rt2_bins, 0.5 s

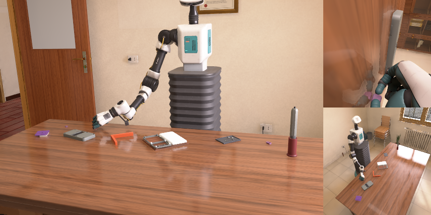R 430 -542 6, -11 -81 -57, 99 -13 1, 3, tips 18 33 107, 19 57 108, 7 43 70, -10 41 61, -21 40 56. Base. Camera 2220 583 653, -91 -34 -25, -34 94 -4

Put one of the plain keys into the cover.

0 128 128 126 128 128 128 254 129 128 128 128 128 128 128 128 128 128 128 128 128 128 128 128 128 128
